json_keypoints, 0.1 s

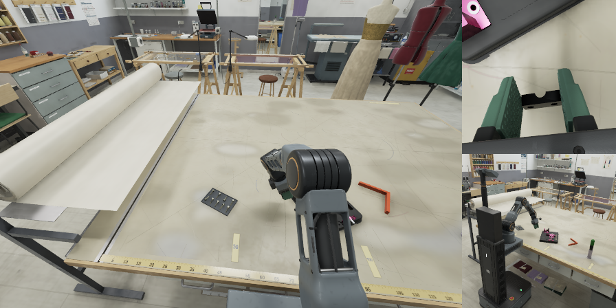R 550 -19 860, -6 -44 -89, -98 -12 13, 38. Base. Camera 24 174 1502, 76 7 -64, 9 -100 0
{"arm": {"points": [557.1, 34.0, 966.9, 578.1, -15.5, 855.8, 521.1, -22.7, 863.4]}, "base": [0.0, 0.0, 0.000]}

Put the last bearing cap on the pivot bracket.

{"arm": {"points": [574.9, -0.1, 978.6, 591.2, -30.4, 861.0, 542.9, -40.3, 867.4]}}
